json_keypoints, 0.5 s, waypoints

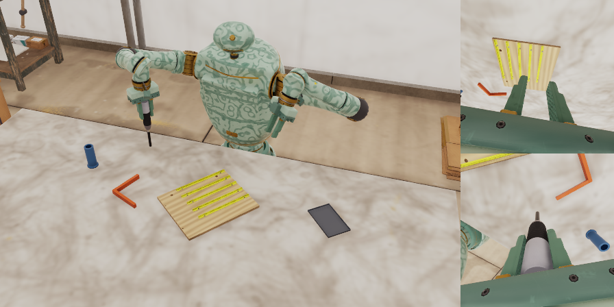R 558 -166 287, 0 1 -100, 89 -47 -1, 31. L 418 303 274, 35 -23 -91, 58 82 1, 30. Base. Camera 1701 813 1240, -70 -37 -61, -47 88 0
{"right": {"points": [558.2, -166.7, 407.3, 535.5, -154.0, 287.4, 580.3, -177.6, 287.2]}, "left": {"points": [375.9, 330.9, 382.3, 432.7, 323.4, 273.9, 403.9, 282.6, 273.2]}, "base": [0.0, 0.0, 0.000]}

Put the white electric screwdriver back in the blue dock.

{"right": {"points": [557.7, -166.4, 408.2, 539.4, -156.2, 288.3, 575.5, -175.2, 288.1]}, "left": {"points": [375.5, 331.0, 382.3, 432.3, 323.4, 273.9, 403.5, 282.6, 273.2]}, "base": [9.8, -83.2, -0.084]}
